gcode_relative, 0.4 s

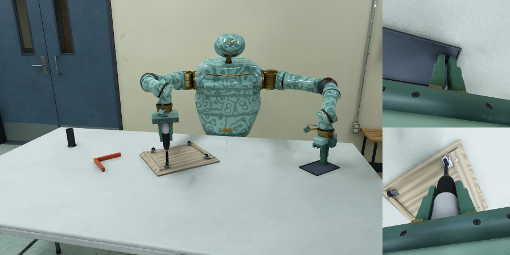R 643 -281 150, 0 0 -100, 27 -96 0, 31. L 551 423 19, -4 7 -100, -61 79 8, 6. Base. Camera 1825 -62 578, -95 -9 -30, -9 100 -2

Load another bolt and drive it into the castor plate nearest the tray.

T1 G91 G1 X0.1 Y-0.5 Z-0.3 A0.0 B0.0 C0.0 S0.8
T2 G91 G1 X3.2 Y-3.3 Z-1.5 A-3.5 B-2.5 C0.0 S12.2
